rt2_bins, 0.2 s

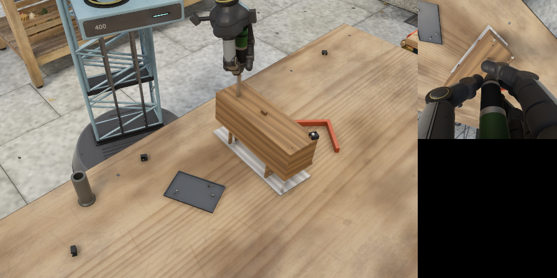R 585 234 1036, 11 15 -98, -79 62 1, 24, tips 0 -19 175, 30 -2 174, 0 28 178, -30 1 176. Base. Camera 1377 -184 1638, -65 28 -71, 39 92 0

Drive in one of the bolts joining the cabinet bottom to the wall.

0 128 128 128 128 128 128 240 128 128 128 128 128 128 128 128 128 128 128 128 128 128 128
